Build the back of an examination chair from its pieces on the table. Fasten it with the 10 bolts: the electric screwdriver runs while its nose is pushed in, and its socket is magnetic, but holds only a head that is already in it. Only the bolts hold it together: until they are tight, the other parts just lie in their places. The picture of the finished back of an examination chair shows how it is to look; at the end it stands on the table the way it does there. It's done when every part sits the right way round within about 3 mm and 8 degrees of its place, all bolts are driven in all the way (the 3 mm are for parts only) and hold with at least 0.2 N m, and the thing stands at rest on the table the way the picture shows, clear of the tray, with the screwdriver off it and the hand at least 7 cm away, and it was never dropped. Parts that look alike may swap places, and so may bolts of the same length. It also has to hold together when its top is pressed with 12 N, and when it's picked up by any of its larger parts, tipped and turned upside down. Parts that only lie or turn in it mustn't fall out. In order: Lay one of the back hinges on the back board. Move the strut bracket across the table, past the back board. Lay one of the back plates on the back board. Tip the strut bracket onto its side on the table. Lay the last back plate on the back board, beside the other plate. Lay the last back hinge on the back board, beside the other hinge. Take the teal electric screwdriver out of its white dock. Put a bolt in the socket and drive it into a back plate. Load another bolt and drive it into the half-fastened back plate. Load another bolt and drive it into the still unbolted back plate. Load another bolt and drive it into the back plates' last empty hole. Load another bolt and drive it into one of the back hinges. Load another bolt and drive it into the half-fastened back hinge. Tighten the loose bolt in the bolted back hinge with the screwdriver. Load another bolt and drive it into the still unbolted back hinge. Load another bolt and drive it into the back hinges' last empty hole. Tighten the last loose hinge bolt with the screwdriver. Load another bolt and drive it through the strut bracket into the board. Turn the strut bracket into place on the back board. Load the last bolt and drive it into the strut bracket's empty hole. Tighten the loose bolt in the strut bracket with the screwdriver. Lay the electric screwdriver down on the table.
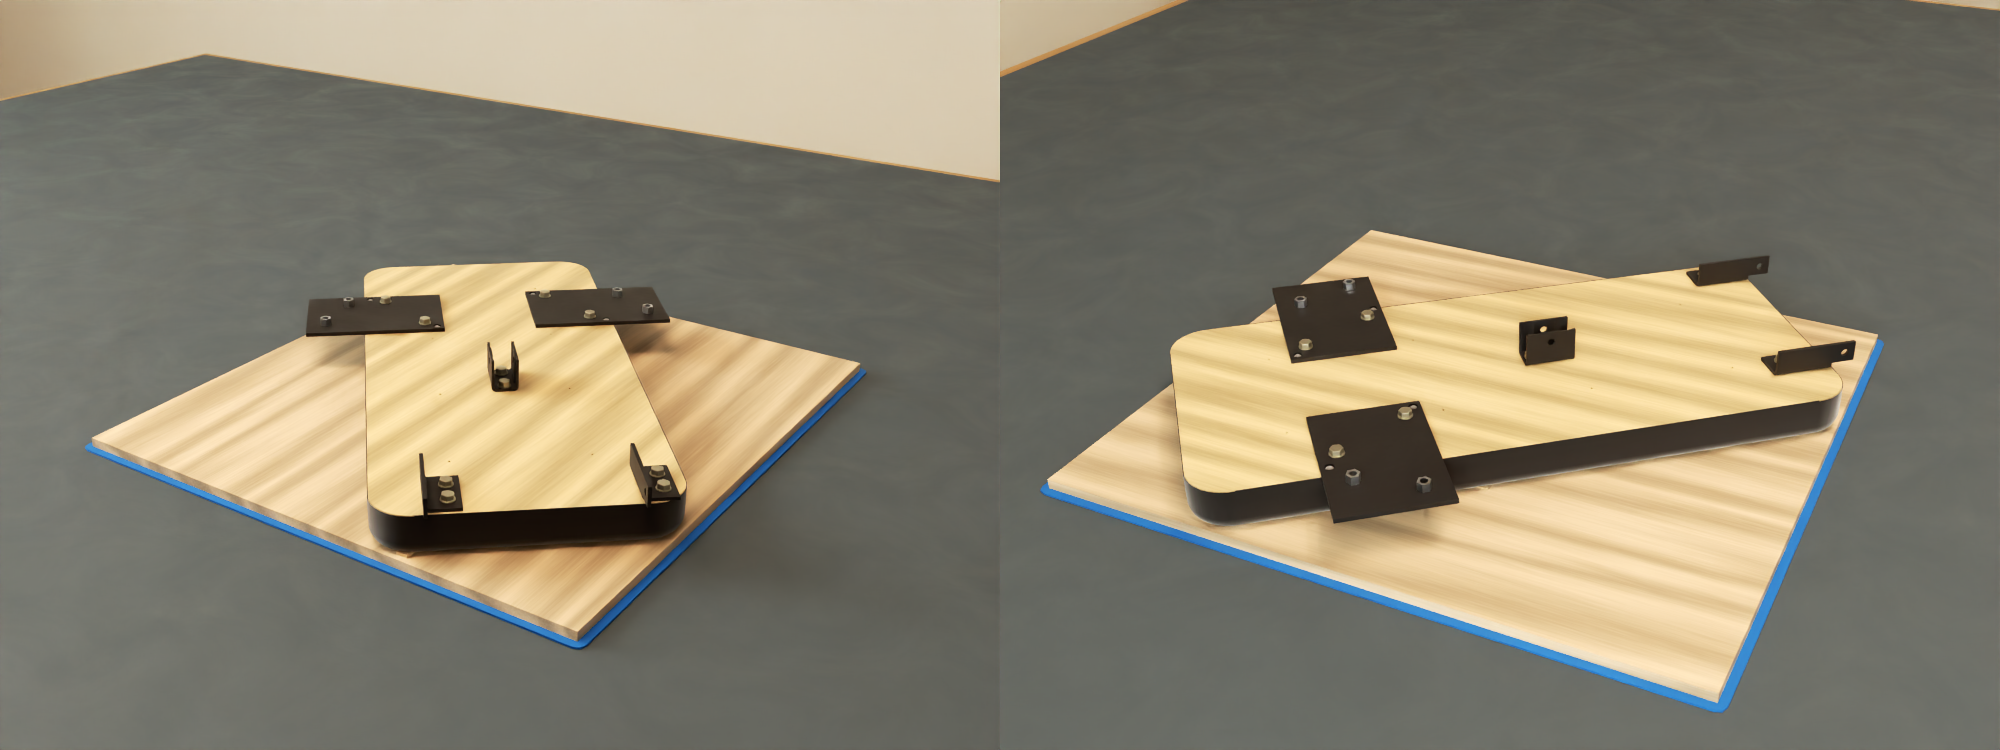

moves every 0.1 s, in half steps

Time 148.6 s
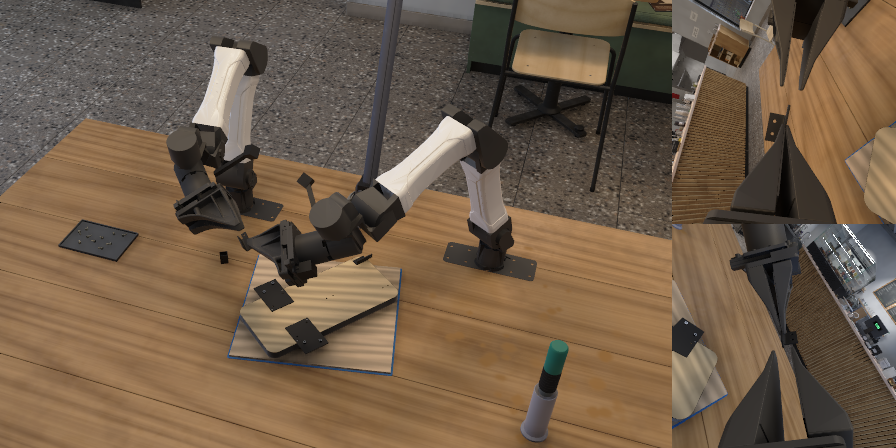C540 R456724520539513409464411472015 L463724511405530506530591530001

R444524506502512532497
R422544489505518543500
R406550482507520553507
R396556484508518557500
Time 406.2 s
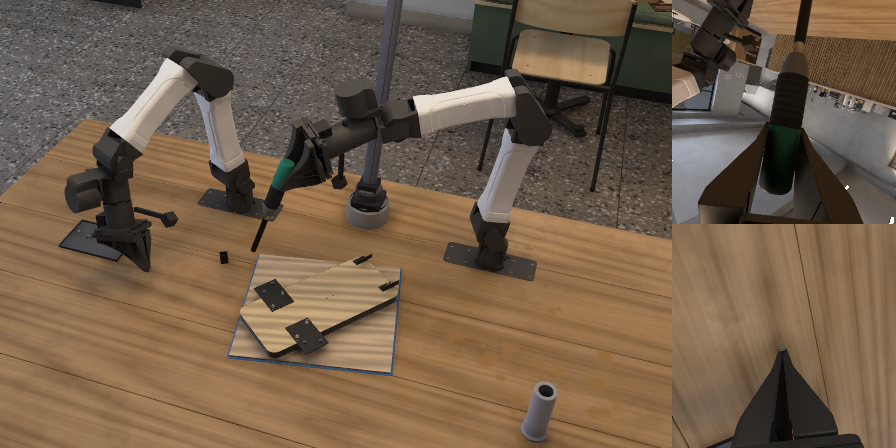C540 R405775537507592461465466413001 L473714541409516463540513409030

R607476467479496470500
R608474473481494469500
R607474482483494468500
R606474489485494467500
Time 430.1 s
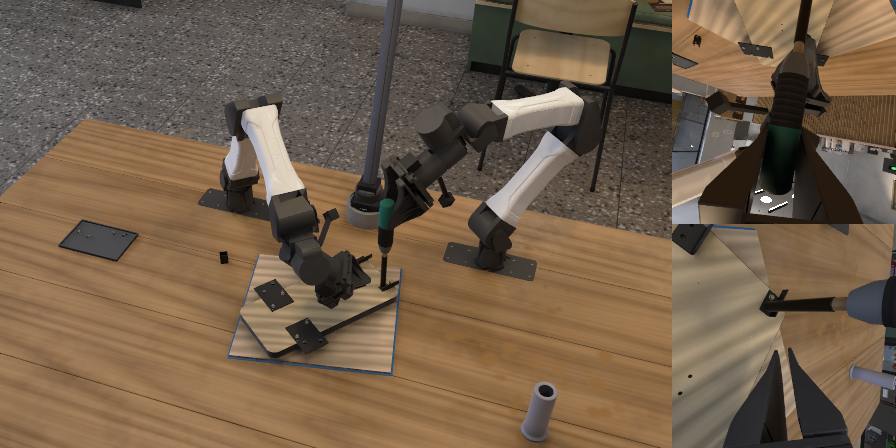C540 R520767525575566499566425492010 L523733534420550466541503409030

hold
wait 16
L496496495499498503500
L516536507506500489500
L542578518514500471500
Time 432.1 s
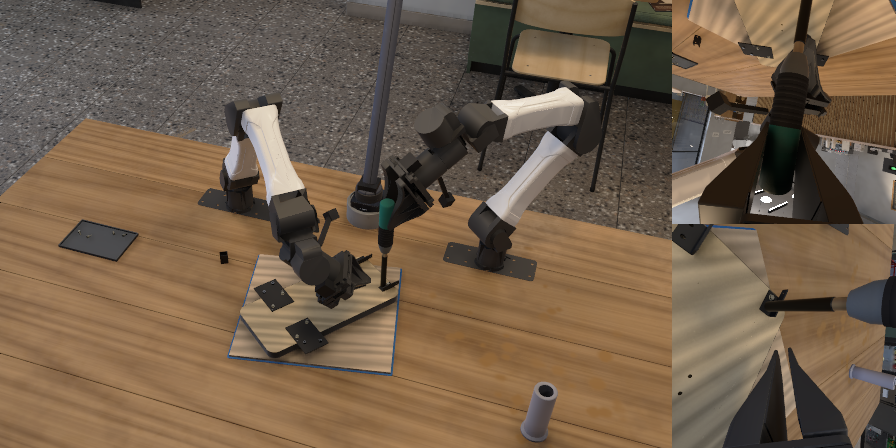C540 R520767525575566499566425492010 L523733534420550466541503409030

L569616526522500452500
L581634530524500443500
L582632531524500443500
L579630530
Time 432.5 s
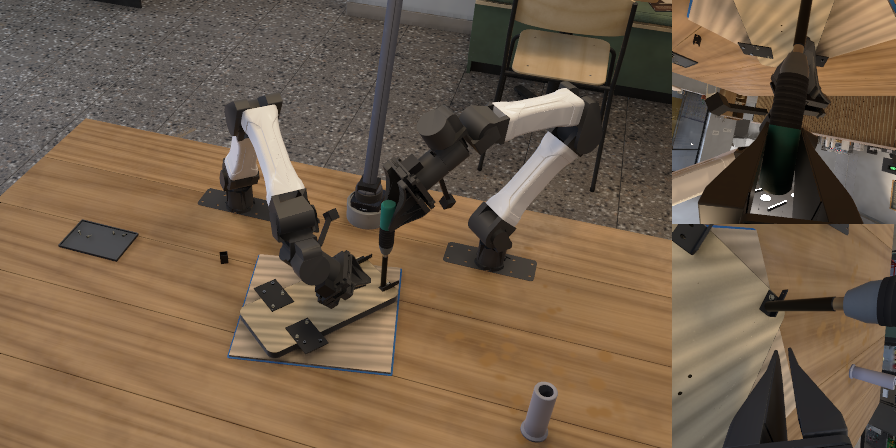C540 R520767525575566499566425492010 L524735535420551467540504409030

L579628530
L579626530
L579626530
L579626530
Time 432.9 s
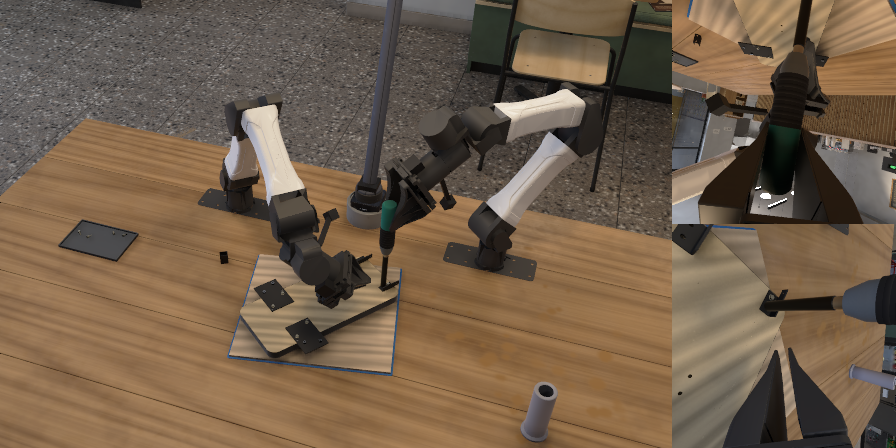C540 R520767525575566499566425492010 L524736535420550467540504409030

L579628530
L579628530
L579628530
hold
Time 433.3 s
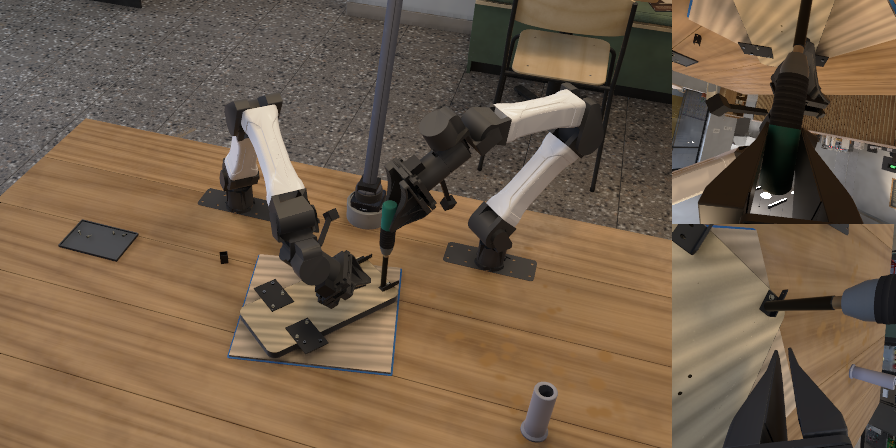C540 R520767525575566499566425492010 L524736535420550467540504409030

L579628530
L579630530
hold
hold
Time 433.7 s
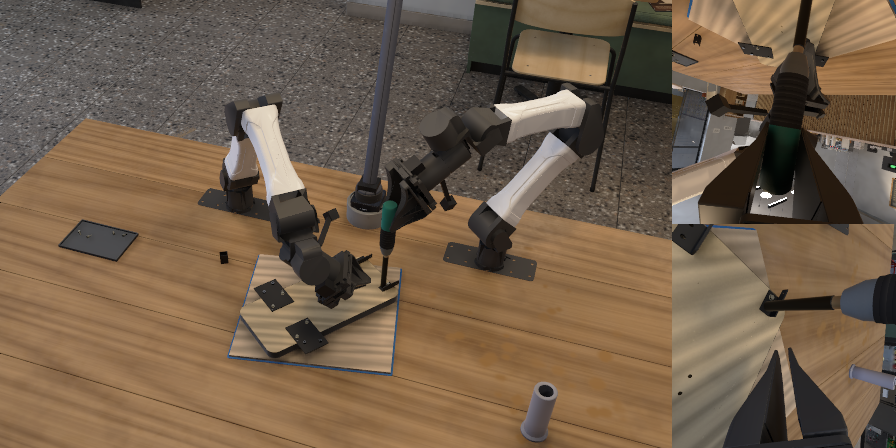C540 R520767525575566499566425492010 L524736535420550467540504409030

hold
hold
L577630531
hold
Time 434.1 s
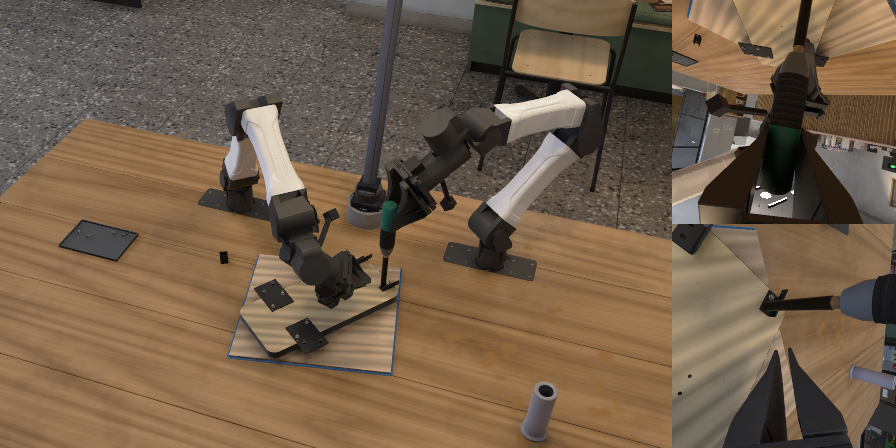C540 R520767525575566499566425492010 L524736535420550467540504409030

L579632530
hold
hold
hold
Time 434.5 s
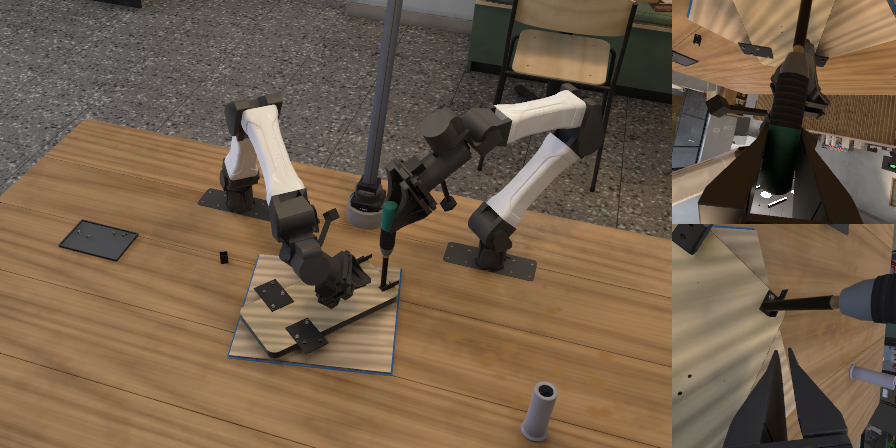C540 R520767525575566499566425492010 L525736535420550467540504409030

hold
hold
hold
hold
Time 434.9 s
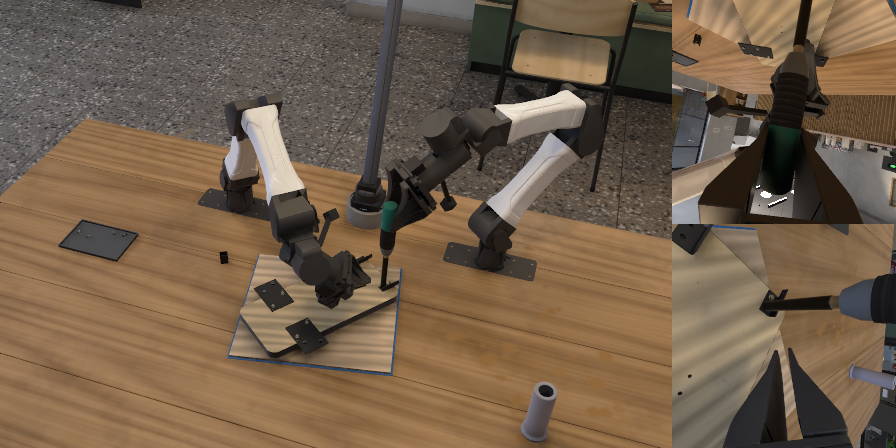C540 R520767525575566499566425492010 L525736535420550467540504409030

hold
hold
hold
hold
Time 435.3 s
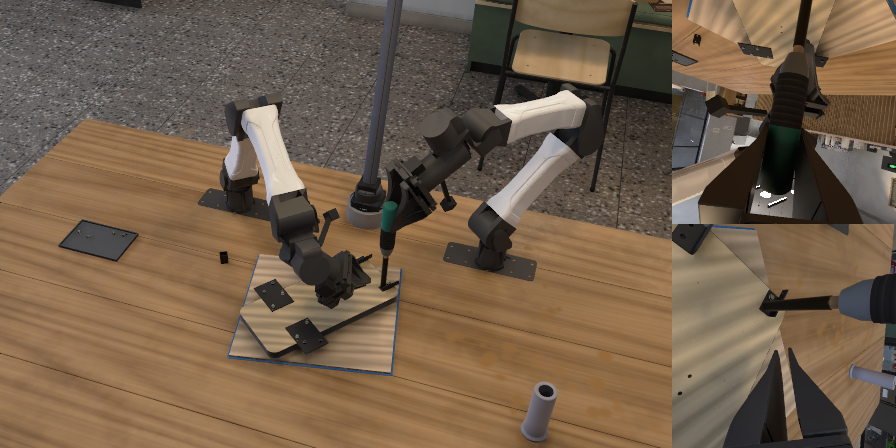C540 R520767525575566499566425492010 L525737535420550467540504409030

L577630529523500439500
hold
hold
hold
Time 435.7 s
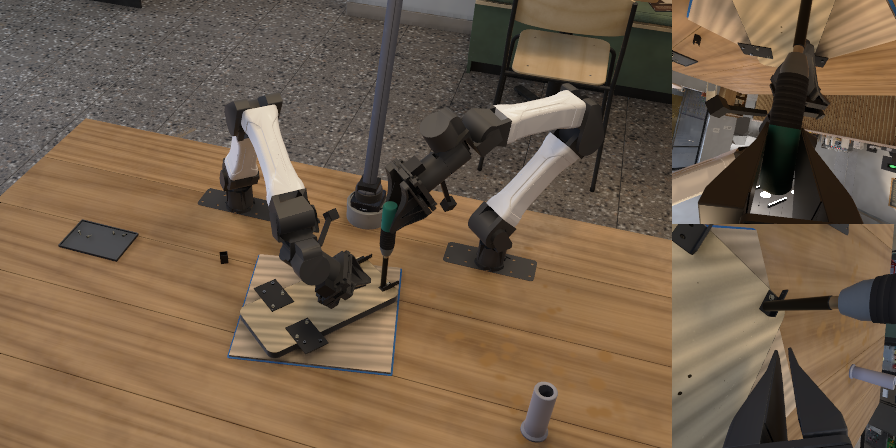C540 R520767525575566499566425492010 L524737535420550467540504409030

hold
L566610523520498449500
L544574512512498465500
L522536506505500481500
L502496495497498499500
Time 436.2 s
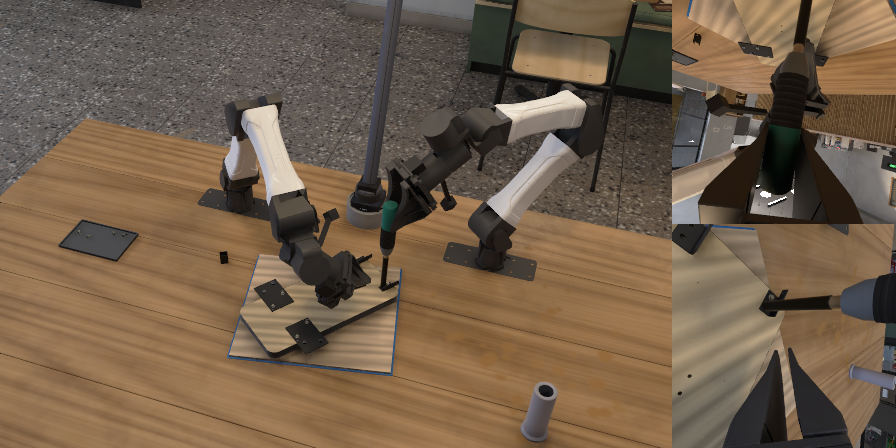C540 R520767525575566499566425492010 L524735535419548466541504409030

L493480492496500506500
L491484493496500506500
L490484496
hold
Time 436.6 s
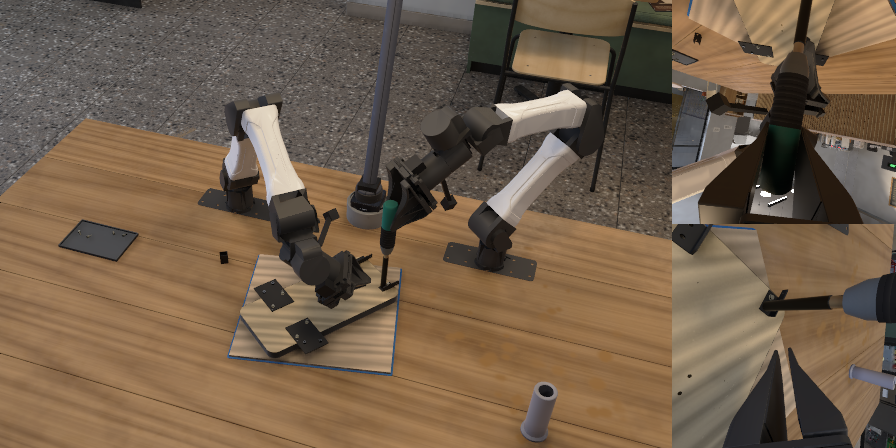C540 R520767525575566499566425492010 L524734535419547466541503409030

hold
hold
hold
hold
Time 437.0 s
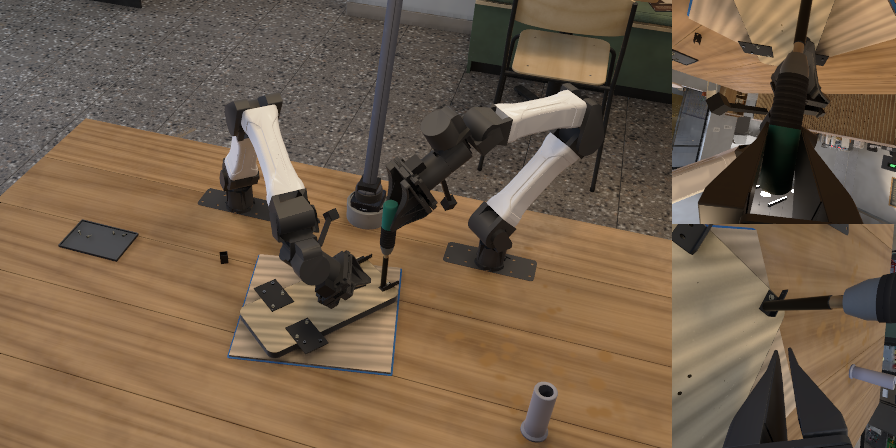C540 R520767525575566499566425492010 L524734535419547466541503409030

hold
hold
hold
L487480495497500508500
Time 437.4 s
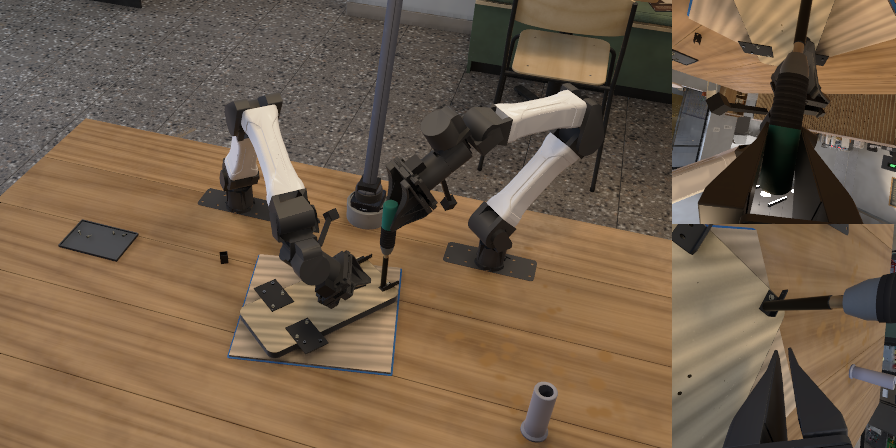C540 R520767525575566499566425492010 L524734535419547466540504409030

L484466493494500511500
L484452493493500514500
L486436497
L492422501
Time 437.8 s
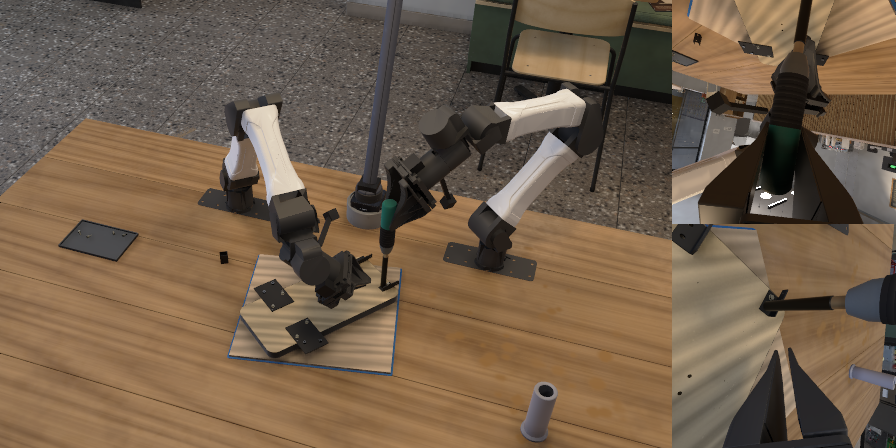C540 R520767525575566499566425492010 L524732535419548466540503409030

L505414507
L509432505
L505462502496498512500
L497478499
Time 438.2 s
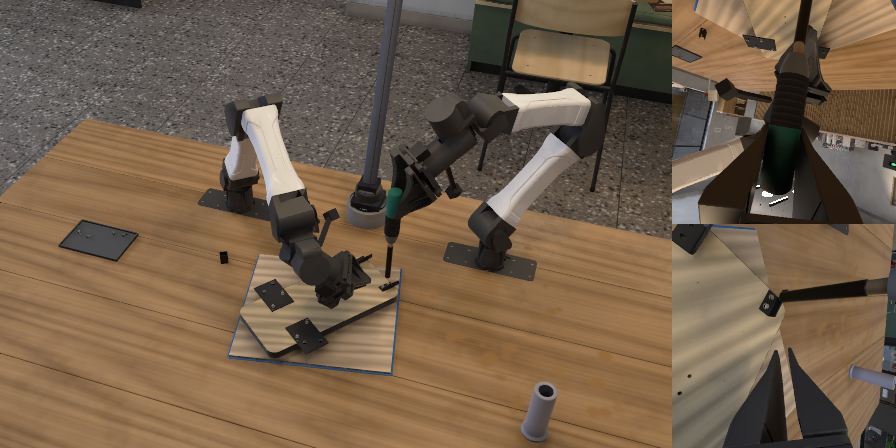C540 R520767525575566499566425492010 L526728536419548466540503409030

L490478497495500515500
L490482496493500516500
L488484496
L487480495
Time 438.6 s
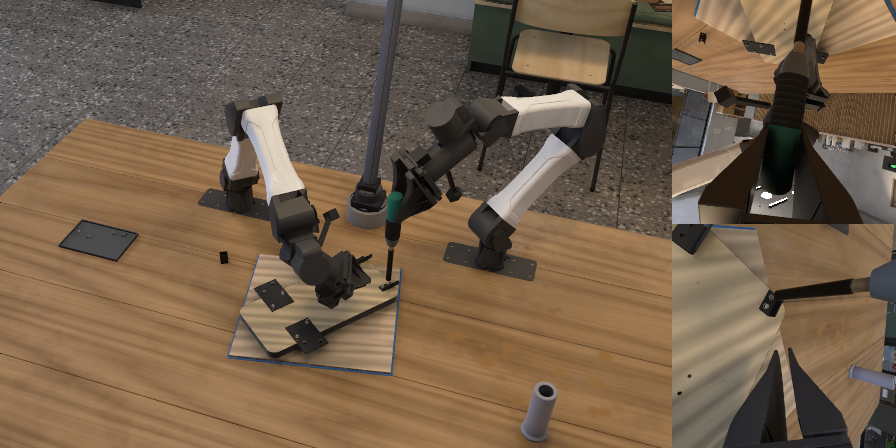C540 R520767525575566499566425492010 L527731537419548466540503408030

L487474495
hold
hold
L484464493
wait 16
L484464493
L479464491493500514500
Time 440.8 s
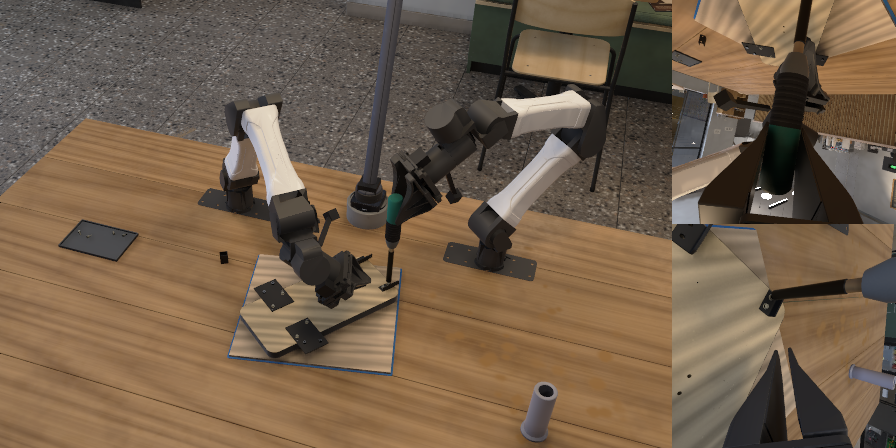C540 R520767525575566499566425492010 L527732537419548466540503408030

L476462488494502511500
L475460486
L478454489491500515500
hold
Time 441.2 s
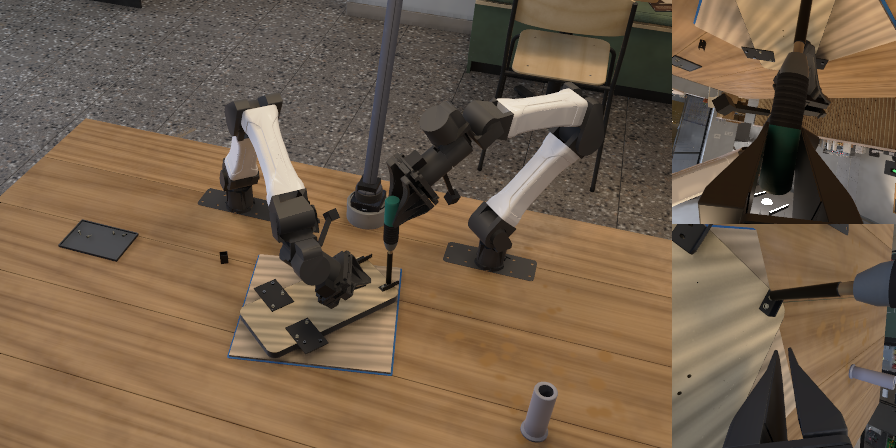C540 R520766525575566499566425492010 L526733536420551467540503408030

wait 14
L484456492493500516500
L482464492493500514500
L481468495495500513500
L482468492495500513500
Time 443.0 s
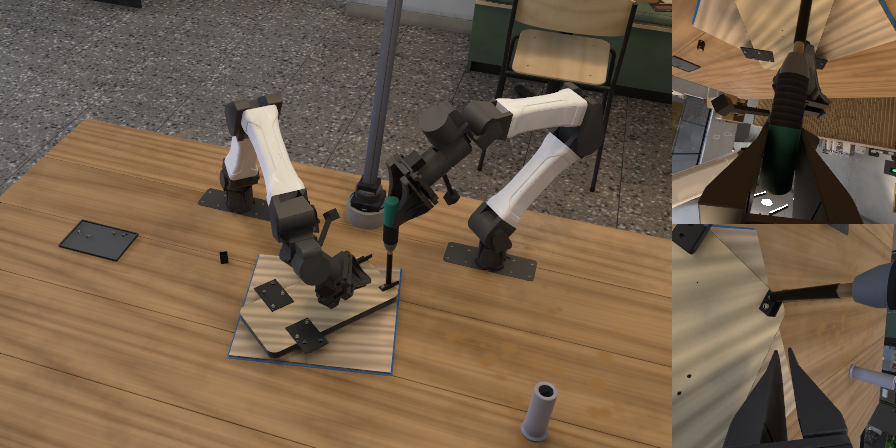C540 R520766525575566499566425492010 L525733536420551467540503408030

L483468490
L486468486495498513500
L485468491
L483470500494502511500
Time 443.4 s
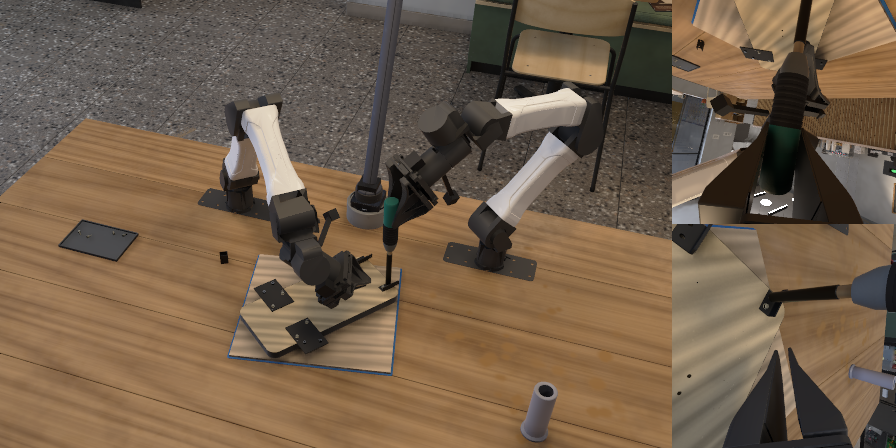C540 R520766525575566499566425492010 L525733535421551467540503409030

L480470504494504511500
hold
L484470493
L488470486496498512500
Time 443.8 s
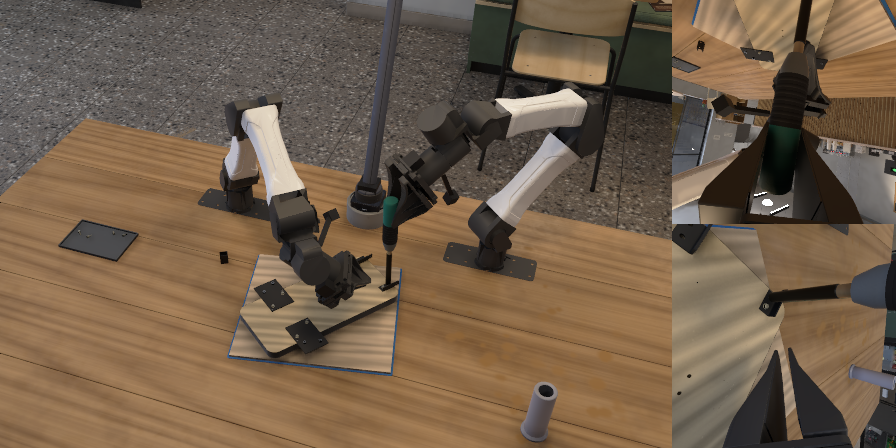C540 R520766525575566499566425492010 L525733536421551467540502408030

L489470483496496512500
hold
L484472492494500511500
L481472501494504511500
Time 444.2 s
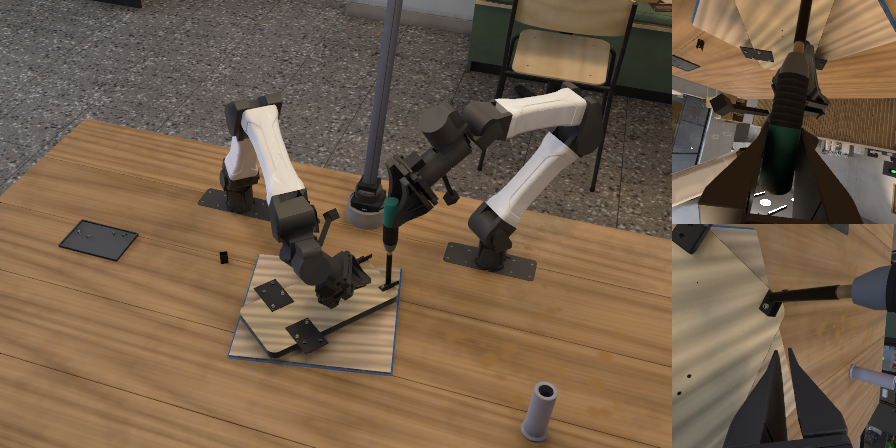C540 R520766525575566499566425492010 L525733535421551467540503409030

L480472504
L479474502496504510500
L481474497496502510500
L485476489496500510500
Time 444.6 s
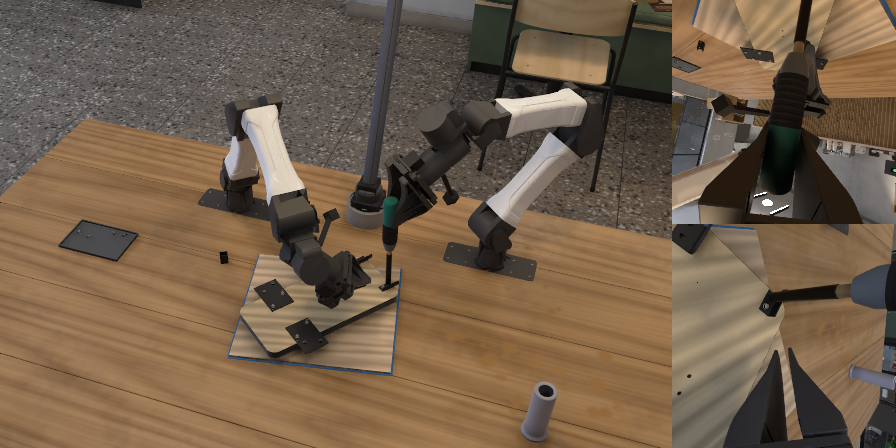C540 R520766525575566499566425492010 L525733536421551467539503408030

L486476486496498510500
hold
R504502498
hold
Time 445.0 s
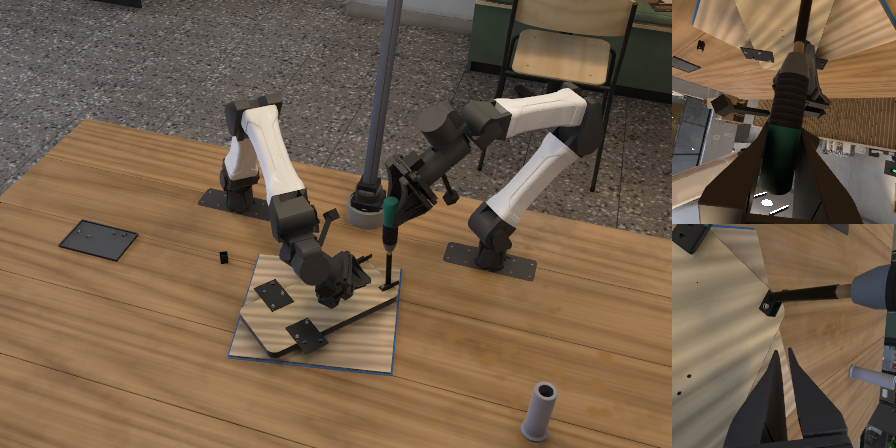C540 R520766525575566499566425492010 L525733536421551467540503408030

hold
hold
hold
hold
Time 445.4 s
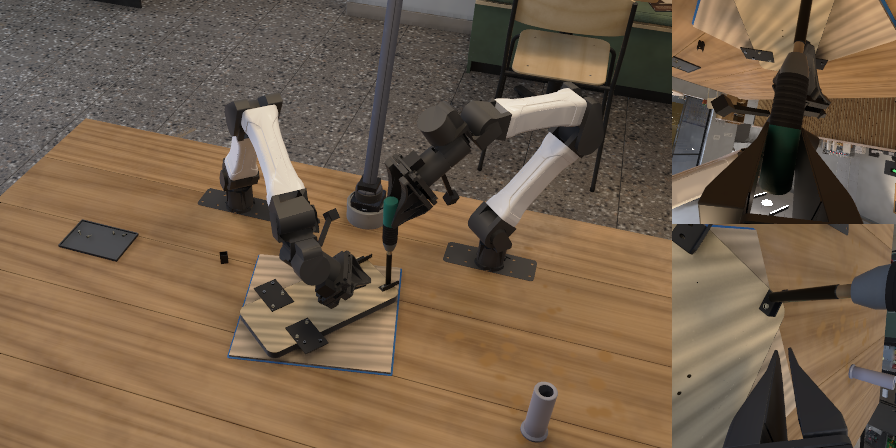C540 R520766525575566499566425492010 L525733536421551467540503408030

hold
hold
hold
hold
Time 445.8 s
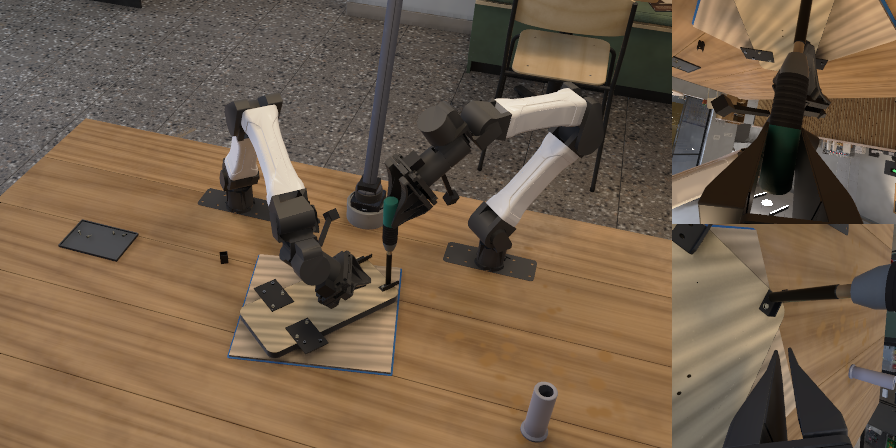C540 R520766525575566499566425492010 L525733536421551467540503408030

hold
hold
hold
hold
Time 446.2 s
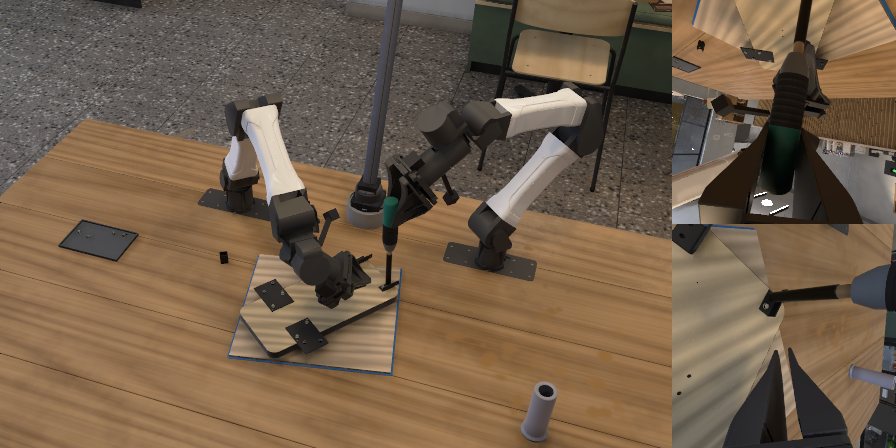C540 R520766525575566499566425492010 L525733536421551467540503408030

hold
hold
hold
hold
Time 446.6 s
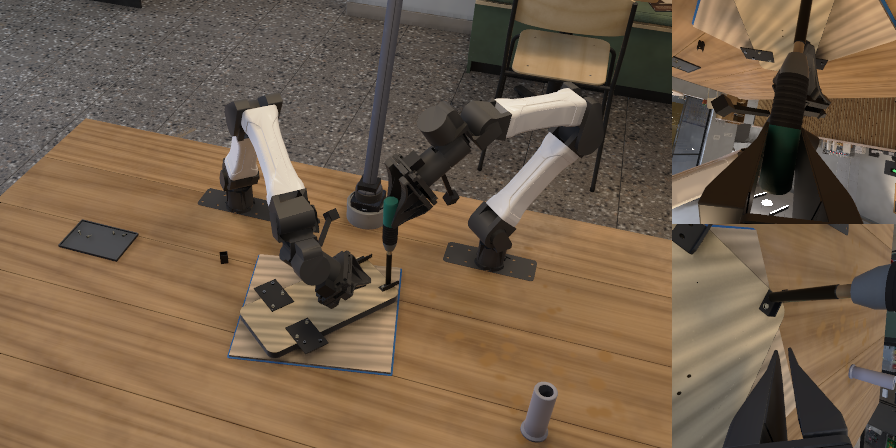C540 R520766525575566499566425492010 L525733536421551467540503408030

R503502497499498498503 L488482492497500508500
R495498493496500500500 L510518503500500496500
R485494491494500502496 L534558514508500482500
R462496481489502505500 L560602525515500464500
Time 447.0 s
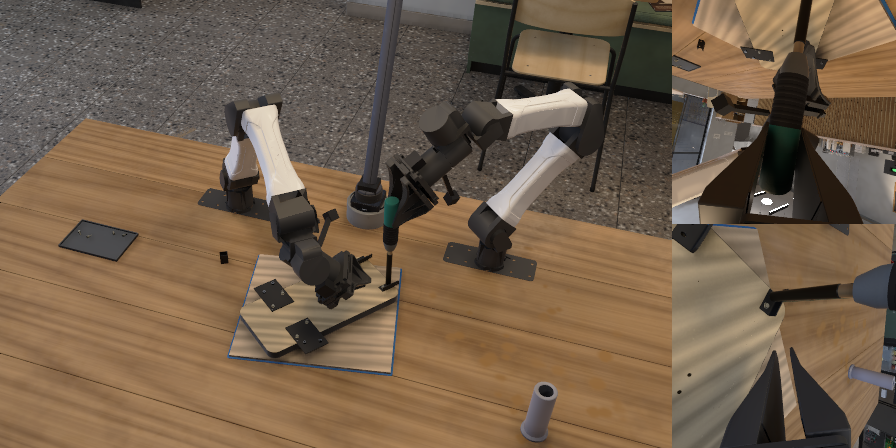C540 R519767525575566499566425493011 L526733536420550467540503408030

R436496470481504508500 L581638534521500446500
R411494461474506511500 L583640535523500441500
R392494462471504514500 L581632530
R382494466472504516500
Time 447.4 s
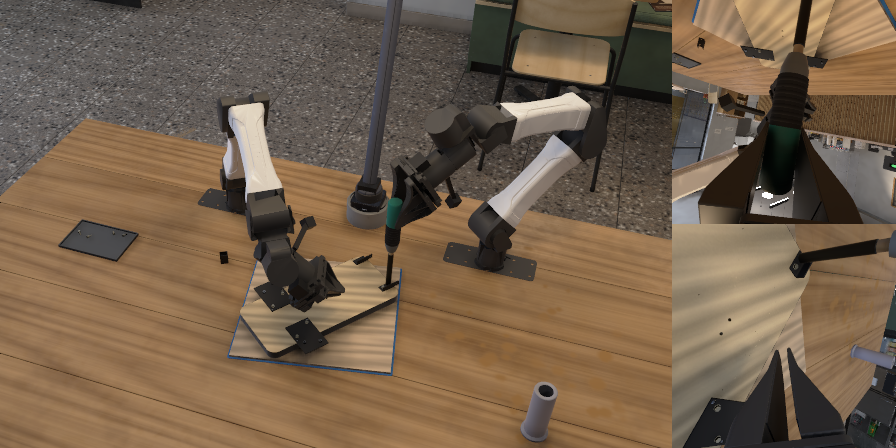C540 R504767517571570487570429501008 L527736537420550467540504408030

R381498468473504518500
R380500476475502519500
R380502482477502522500
R376504488479502524500 L580628528
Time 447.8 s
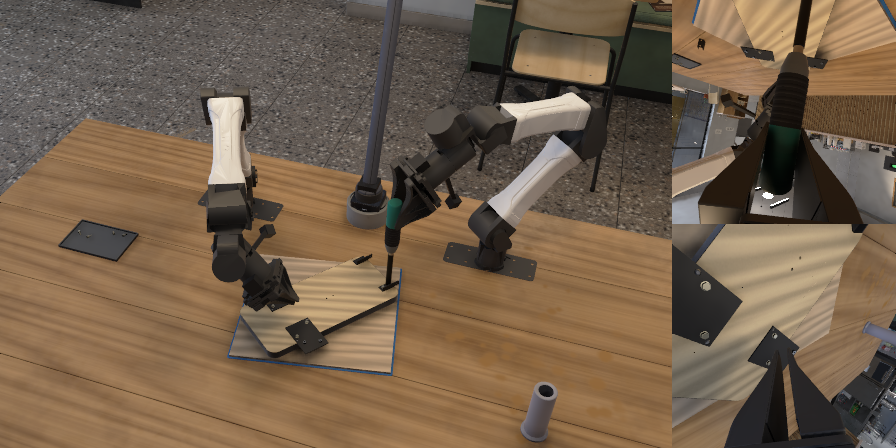C540 R481768511562574474578439512008 L527736537420550468539504408030

R378504492481502523500
R377504494481502523500
R379502500484500524500
R378500509486500525500
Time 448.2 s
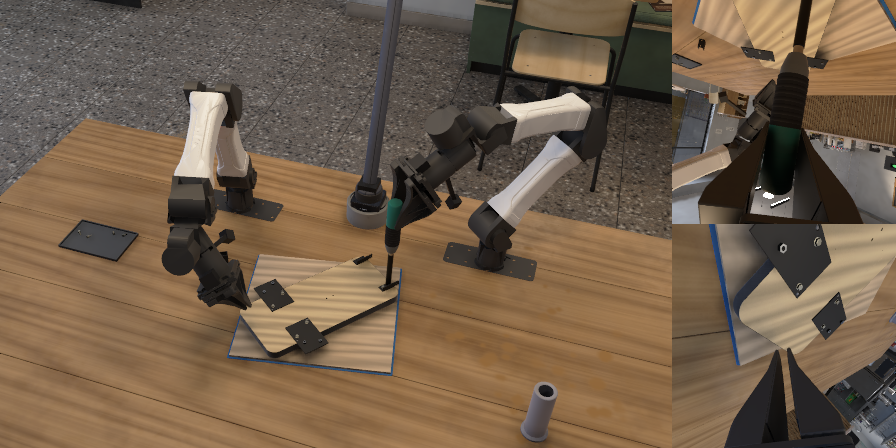C540 R457770508550578464586453518008 L527736537420550468539504408030

R378500517489500526500
R377498522489498526500
R380500529493498525500
R383502537495498526500
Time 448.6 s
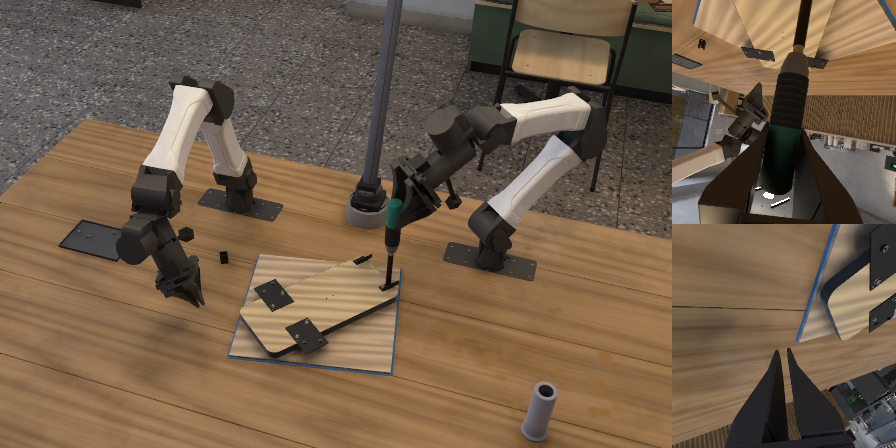C540 R433771511538583459592469522008 L527736537420550468539504408030

R389502541497498525500
R392502548499496524500
R394502554501496523500
R398502561503496523500
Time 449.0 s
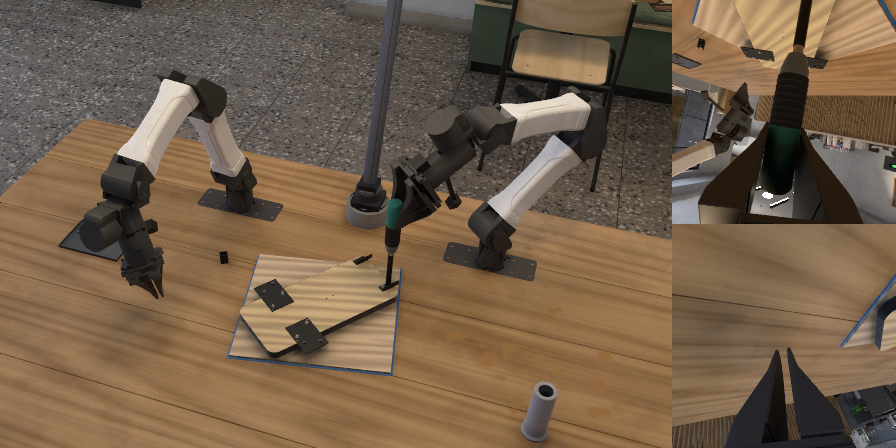C540 R412773519525587458596484525008 L527736537420550468539504408030

R403504563503496523500
R405510569506494519500
R407516575509494518500
R411518577513492516500
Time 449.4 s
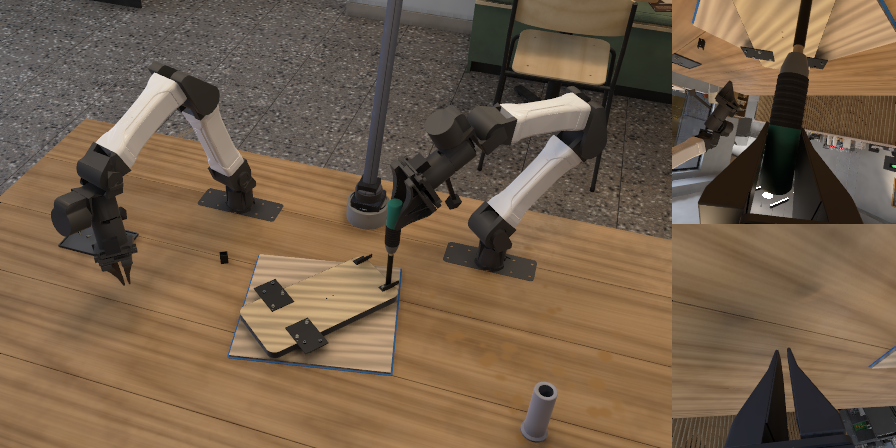C540 R392775531514591461596497529008 L527736537420550468539504408030

R418520579514492514500
R421520582515492511500
R422518584515492509500
R424514585513492510500
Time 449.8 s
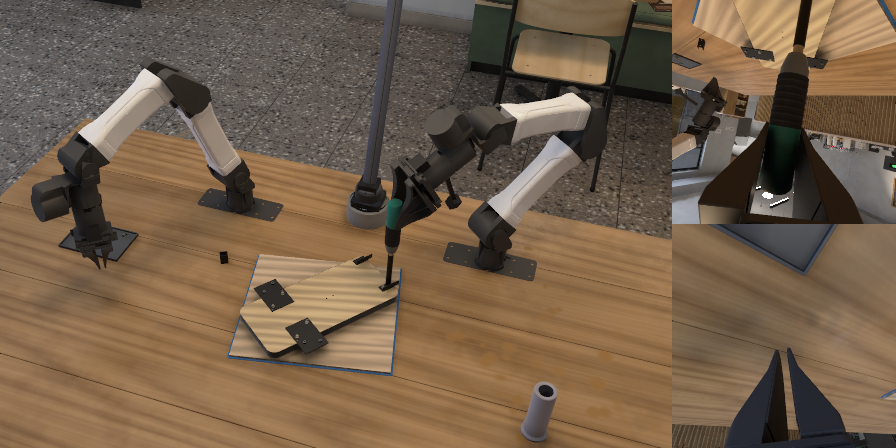C540 R376778546508595468594504534008 L527736537420550468539504408030

R426510584513490510500 L576620527520498444500
R432510588515490509500 L555592519515498457500
R441512593515490505500 L533556508508498473500
R449514597514490503500 L513518499501498491500
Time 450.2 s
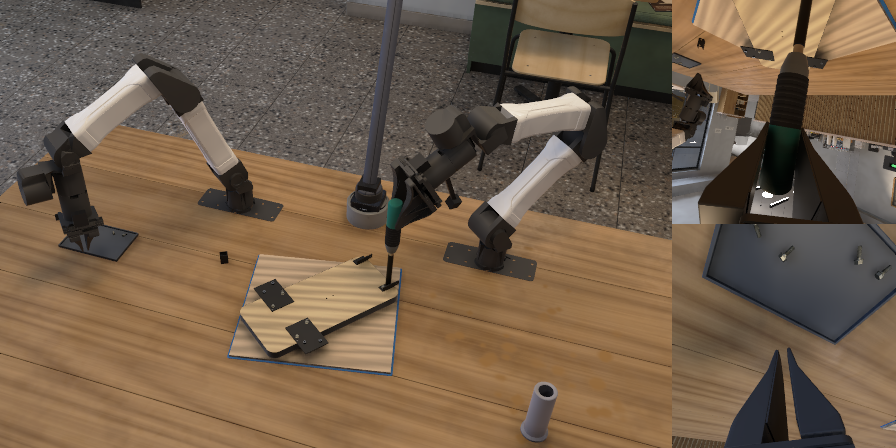C540 R363779562503597476591507541008 L527736537419549467540504408030

R457514595514488503500 L494482496495500504500
R468512586513490501500 L491480493496498506500
R481514575512492497500 L491480495
R491516551510494494500 L490482496
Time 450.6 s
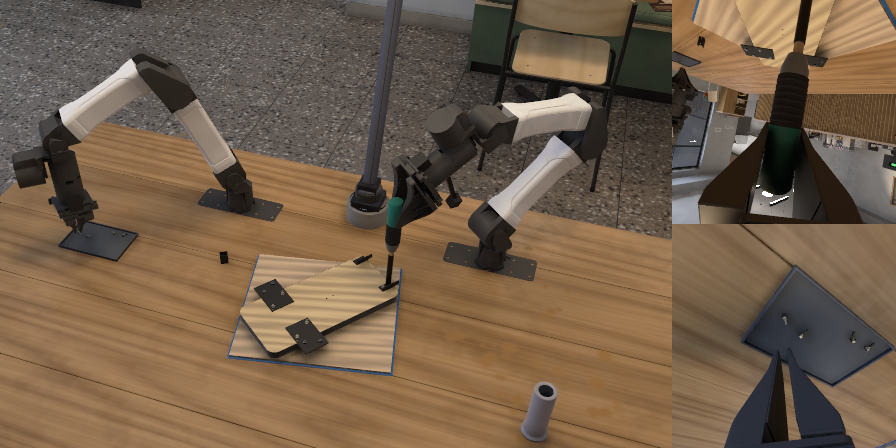C540 R355780578502598483588507547008 L527734537419548466540503408030

R499514530
R500510517
hold
hold
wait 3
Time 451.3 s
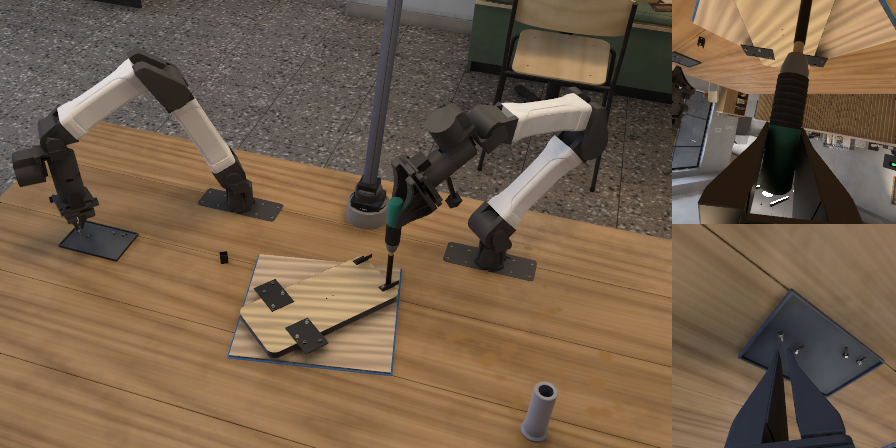C540 R355781581504599485587504549008 L527734537419548466540503408030

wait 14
R500508506 L489472494496500510500
R500512506 L486458493495500513500
R500520506 L483444494495500513500
R500526506 L483426496
R503532507504500498500 L474408493493500520500
